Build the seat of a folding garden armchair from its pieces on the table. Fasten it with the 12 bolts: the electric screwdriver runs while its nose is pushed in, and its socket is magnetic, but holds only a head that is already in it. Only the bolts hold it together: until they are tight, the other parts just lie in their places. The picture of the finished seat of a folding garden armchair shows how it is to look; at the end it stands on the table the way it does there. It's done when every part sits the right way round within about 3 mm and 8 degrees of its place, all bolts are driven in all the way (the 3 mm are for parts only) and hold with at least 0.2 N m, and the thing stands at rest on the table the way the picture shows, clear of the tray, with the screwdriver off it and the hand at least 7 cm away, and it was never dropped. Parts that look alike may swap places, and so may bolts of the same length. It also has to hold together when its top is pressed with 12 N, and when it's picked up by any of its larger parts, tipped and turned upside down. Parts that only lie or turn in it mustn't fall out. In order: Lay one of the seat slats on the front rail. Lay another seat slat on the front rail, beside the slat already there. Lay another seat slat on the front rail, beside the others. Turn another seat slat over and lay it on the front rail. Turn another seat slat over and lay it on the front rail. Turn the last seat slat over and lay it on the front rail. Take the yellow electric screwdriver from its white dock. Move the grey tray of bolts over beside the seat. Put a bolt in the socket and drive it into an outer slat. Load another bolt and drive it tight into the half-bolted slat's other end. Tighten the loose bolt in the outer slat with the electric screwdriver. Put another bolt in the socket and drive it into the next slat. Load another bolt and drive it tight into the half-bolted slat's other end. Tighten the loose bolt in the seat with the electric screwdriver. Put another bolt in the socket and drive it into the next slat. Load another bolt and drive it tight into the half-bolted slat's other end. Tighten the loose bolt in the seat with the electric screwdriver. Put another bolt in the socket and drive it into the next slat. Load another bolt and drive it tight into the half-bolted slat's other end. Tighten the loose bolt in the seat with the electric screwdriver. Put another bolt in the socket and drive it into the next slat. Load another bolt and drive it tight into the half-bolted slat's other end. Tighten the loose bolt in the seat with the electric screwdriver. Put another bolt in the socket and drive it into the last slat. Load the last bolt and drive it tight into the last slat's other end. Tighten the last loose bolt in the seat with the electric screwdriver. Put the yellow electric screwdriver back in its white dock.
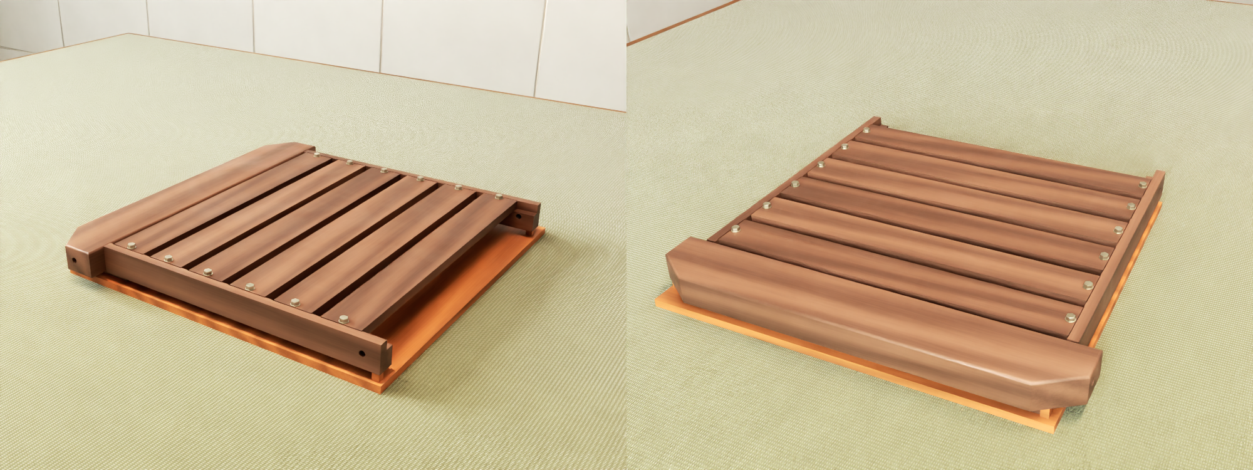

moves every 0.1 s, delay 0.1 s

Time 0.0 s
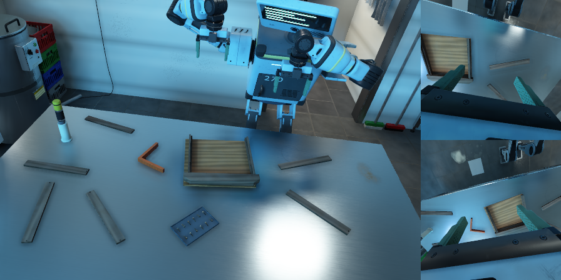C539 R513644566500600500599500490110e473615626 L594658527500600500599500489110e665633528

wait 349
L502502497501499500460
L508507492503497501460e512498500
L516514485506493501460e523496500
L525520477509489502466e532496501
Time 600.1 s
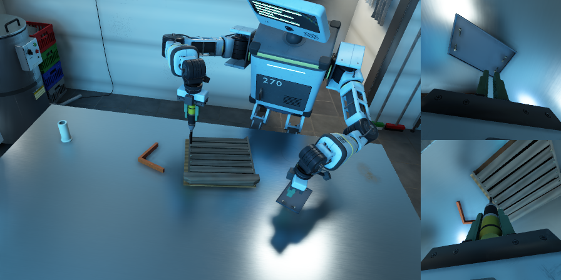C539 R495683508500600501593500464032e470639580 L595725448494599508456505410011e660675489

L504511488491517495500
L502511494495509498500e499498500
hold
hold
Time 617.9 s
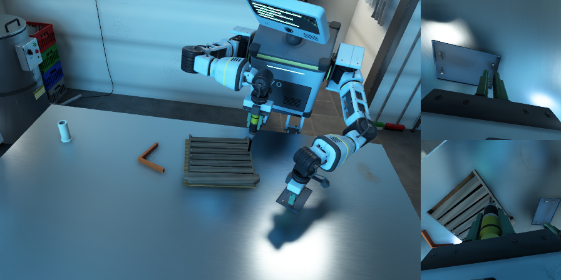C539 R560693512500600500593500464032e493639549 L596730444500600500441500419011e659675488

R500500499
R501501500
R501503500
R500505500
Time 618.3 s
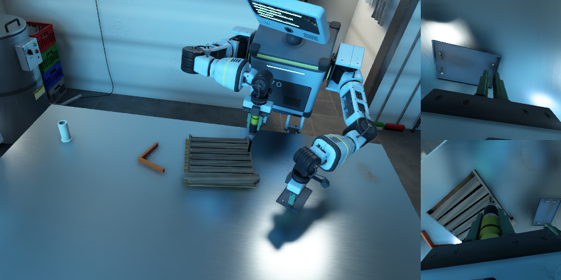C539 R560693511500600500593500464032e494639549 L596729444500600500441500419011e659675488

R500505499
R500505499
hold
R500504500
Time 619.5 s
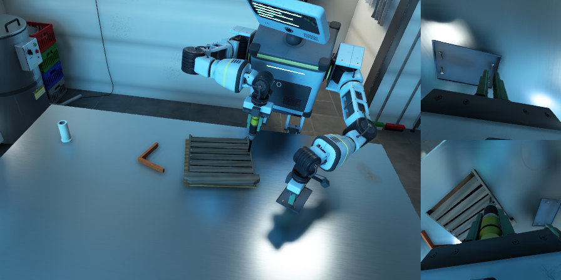C539 R561694511500600501593501464032e494639549 L596729444500600500441500419011e659675488

hold
hold
hold
hold
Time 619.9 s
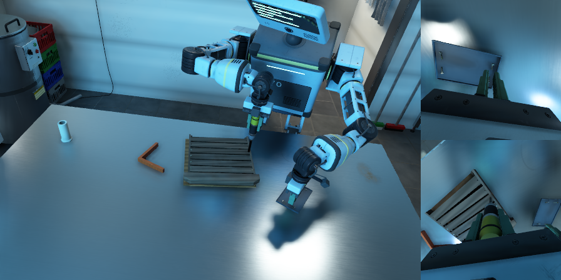C539 R561694511500600500593501464032e494639549 L596729444500600500441500419011e659675488

hold
R499504499
hold
hold
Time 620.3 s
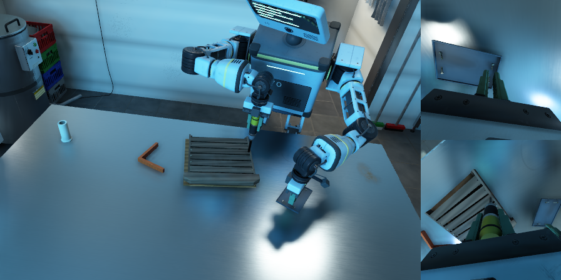C539 R560694511500600501593500464032e494639549 L596729444500600500441500419011e659675488

R500504500
hold
hold
hold
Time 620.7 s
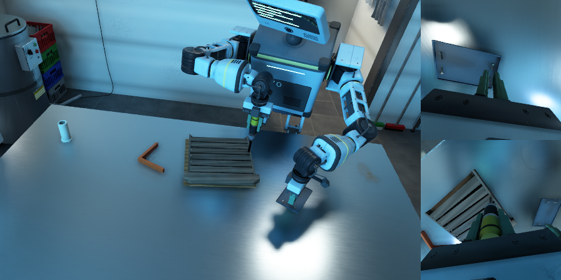C539 R561695511500600500593500464032e494639549 L596729444500600500441500419011e659675488

hold
hold
hold
hold
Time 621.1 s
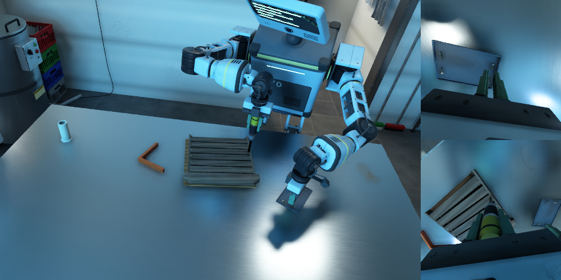C539 R561695511500600500593500464032e494639549 L596729444500600500441500419011e659675488

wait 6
R500503499500498500500
R500501499500496500500
R500482500
R500462500
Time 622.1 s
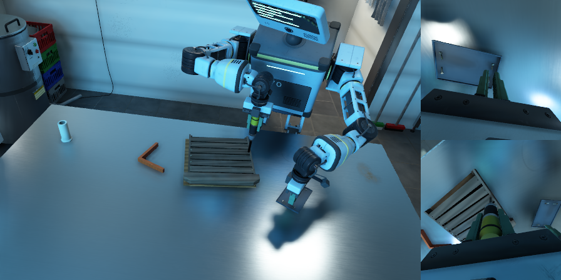C539 R561694511500600501594501467032e494638549 L596730444500600500441500419011e659675488

R501459498
R504470497
R507471494500502500500
R510465490500503500500e514479496
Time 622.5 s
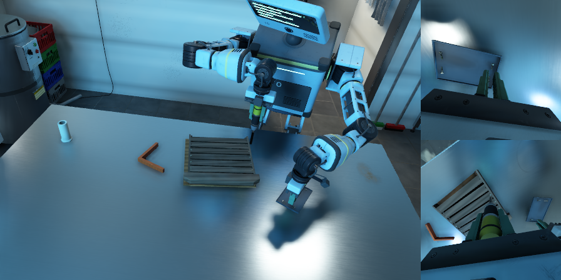C539 R561679510500600500594500467032e496631548 L596729444500600500441500419011e659675488

R518467483
R525476478500501500500
R526488477
R521497480
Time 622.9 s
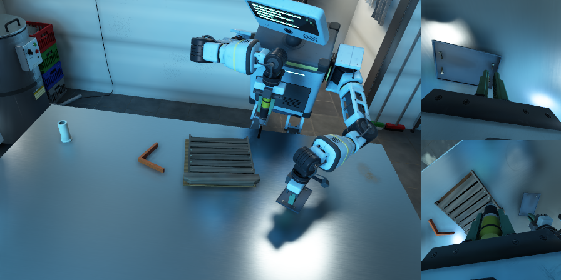C539 R570667503500600501593500464032e508625543 L596729444500600500441500419011e659675488

R514502486
R510503490
R506502495
hold
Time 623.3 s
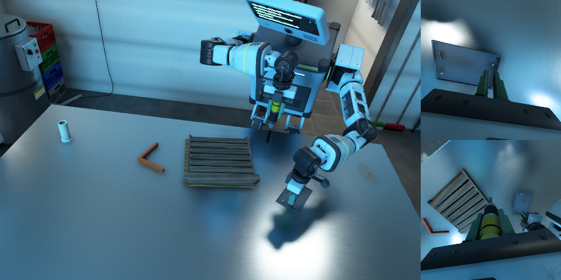C539 R575668497500600501593500464032e514626540 L596729444500600500441500419011e659675488

hold
hold
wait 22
L500502500500500500503
L501506500
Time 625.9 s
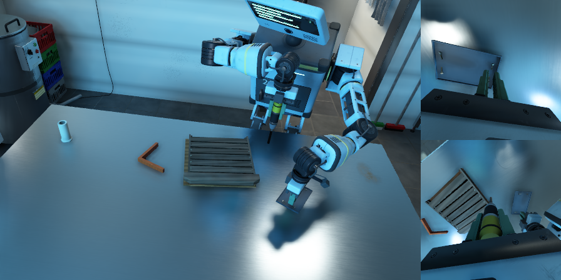C539 R576668497500600500593500464032e513626540 L596730444500600500441500419011e659676488

L502509500500500500495
L503510500
L502510500
L501509500
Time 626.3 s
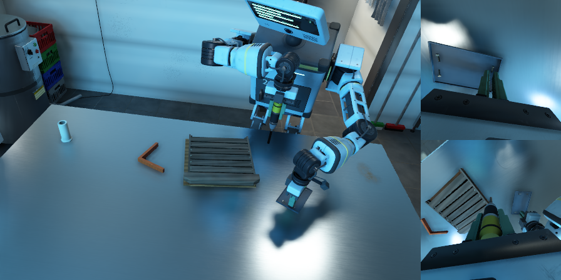C539 R576668497500600500593500464032e513626540 L597733444500600500441500419008e660677489

L500506500
hold
L500501500500500500497
hold
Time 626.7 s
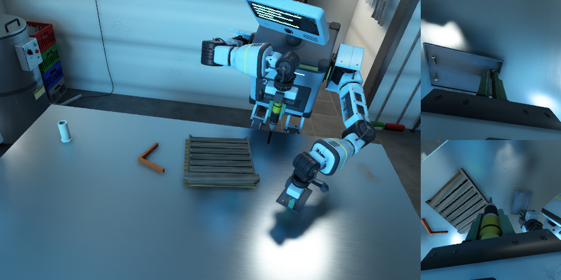C539 R576668497500600500593500464032e513626540 L597735444500600500441500419004e660678489

hold
L500501500500500500497
hold
hold
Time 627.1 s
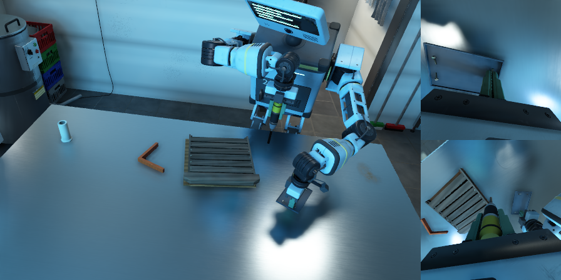C539 R576668497500600500593500464032e513626540 L597735444500600500441500419001e660678489

hold
L500501500500500500504
hold
hold
hold
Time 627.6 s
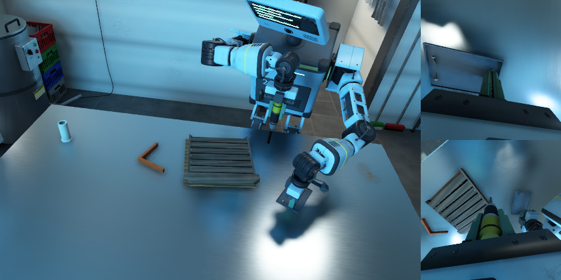C539 R576668497500600500593500464032e513626540 L597735444500600500441500419002e660678489

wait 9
L500498500
L500491500
L500480501501499501500
R500499500 L498469504503495502500
L497462507505489503500e504484497
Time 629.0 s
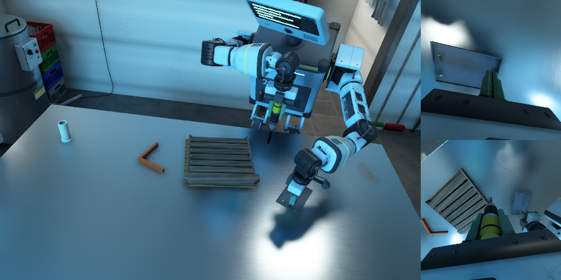C539 R576668497500600500593500464032e513626540 L597726445498600503446501416002e661675488

L496455511507483505500
L495451514510479506500
L493452517512477507500
L492452518514474507500e505486497
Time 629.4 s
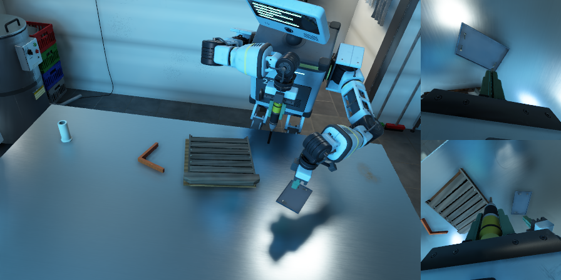C539 R576668497500600500593500464032e513626540 L594705451486598515474511404002e663669486

L491457522518469506500e509486497
L490466524521465506500
L490480525524464505500
L491491524526464503500
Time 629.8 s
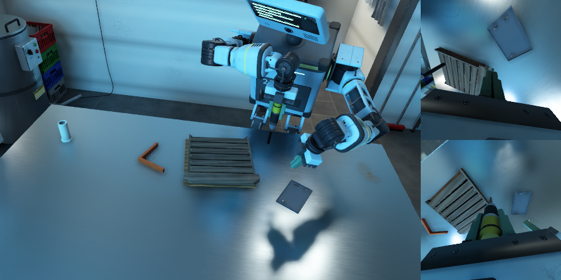C539 R576668497500600500593500464032e513626540 L591693460469590530515536408002e667668486

L491497525528464501500e515518506
L491497525529465500500
L492497524531467499500
L493498524532469498500
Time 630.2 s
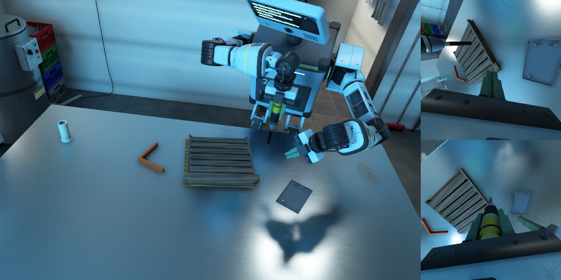C539 R576668497500600500593500464032e513626540 L587691471450574544554567449002e673676489

L493497523534471496500
L493496522535473495500
L494496522536474493500
L495496522537476493500
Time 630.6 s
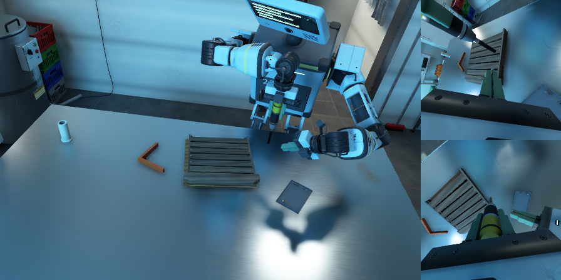C539 R576668497500600500593500464032e513626540 L584689482433551554569570520002e680685494

L495496522538478493500
L495499522539479492500
L496508521539482491500
L496519519538485492500
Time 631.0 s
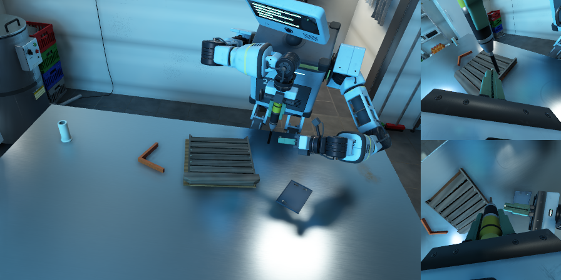C539 R576668497500600500593500464032e513626540 L582690490423531555563540566002e687693500

L497532516532489494500
L497539514525492495500
L494534512517495496500
L491524511511497497500
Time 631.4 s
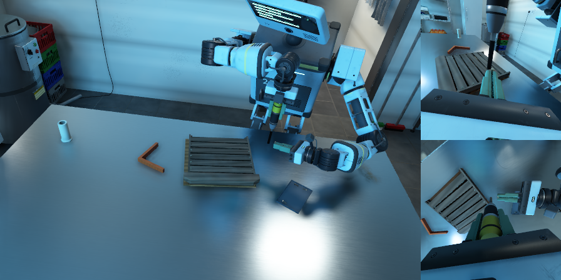C539 R576668497500600500593500464032e513626540 L581704496418516554556505583002e690702509

L488513511
L488506509
L492501505500500500500
hold
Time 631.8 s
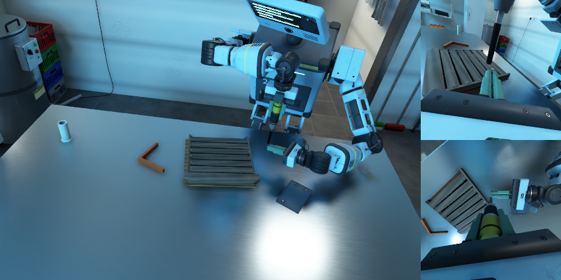C539 R576668497500600500593500464032e513626540 L576708499417515554555500584002e687705510

L500500500
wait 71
R501500501
R502502503
R503503505
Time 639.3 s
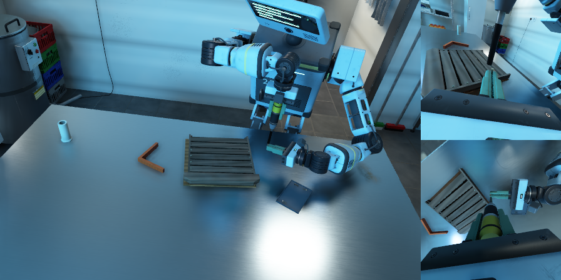C539 R576669497500600500593500464032e513626540 L576708499417515554554500584002e687705510

R502504506
R502504504
R501504501 L500499500
R500502499
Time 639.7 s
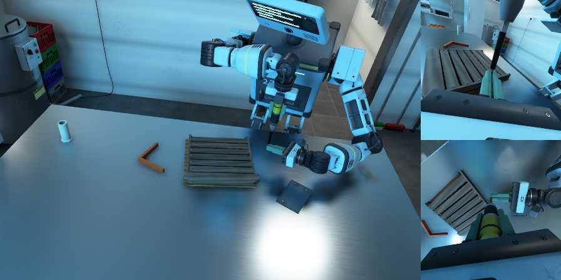C539 R577671499500600500593500464032e513627540 L576708499417515554554500584002e687705510

hold
R500500499
R502501500
R502501501
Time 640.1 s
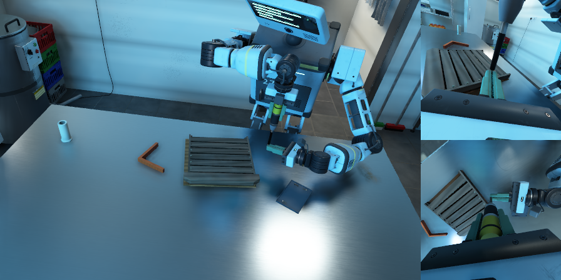C539 R577671498500600501593500464032e513627540 L576708499417516554555500584002e687705510

R501501502
R500500502
R499501502
R498501501 L500499500
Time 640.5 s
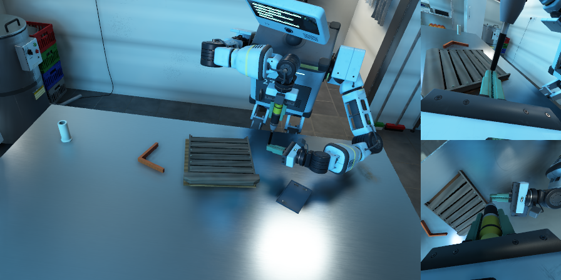C539 R577671499500600500593500464032e513627540 L576708499417516554555500584002e687705510

R497501500
hold
R499501498
R500501499
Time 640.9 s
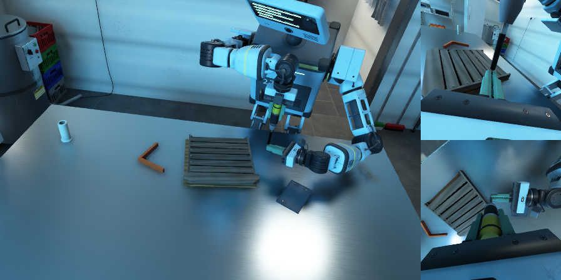C539 R576671499501600501593500464032e512627540 L576708499417516554554500584002e687705510

R501502500
R502504500
R501507499
R501507499
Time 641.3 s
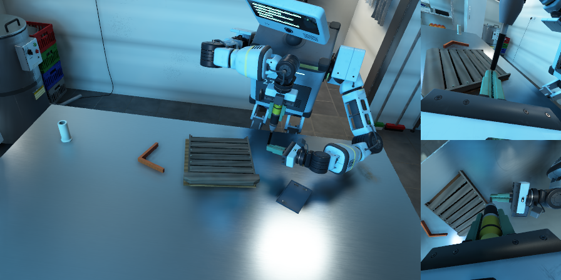C539 R577672499500600501593501464032e513628539 L576708499417516554554500584002e687705510

R500506499
hold
hold
R500501500
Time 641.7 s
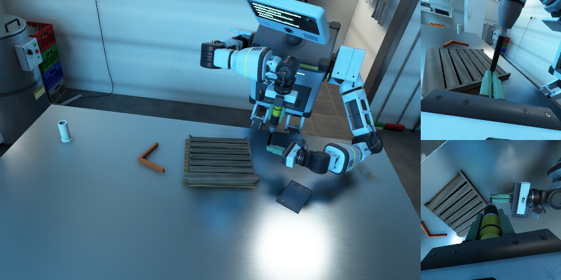C539 R577673499500600501593500464032e513628539 L576708499417516554554500584002e687705510

R500498500
R500498500
R500499500
hold
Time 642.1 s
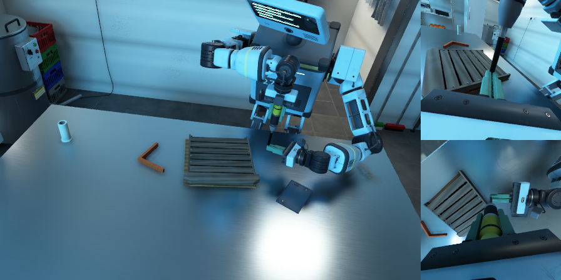C539 R577672499500600501593500464032e513628539 L576708499417515554554500584002e687705510

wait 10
L500500500500500500514
L500500500500500500509
hold
hold
